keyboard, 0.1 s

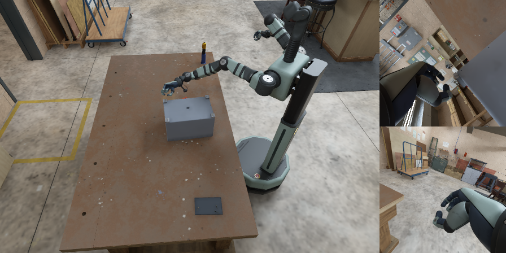R 552 1015 1910, -57 81 13, -5 -20 98, 5, tips 14 26 91, 15 52 92, 5 36 62, -8 34 55. L -157 1030 1192, -26 20 -94, 96 -1 -27, 5, tips 14 -27 90, 15 -52 91, 5 -36 62, -9 -34 56. Base. Camera 1251, 0 75 67, 100 0 0

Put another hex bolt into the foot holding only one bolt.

R> x1 L> d1 r3 i1 q1 x1
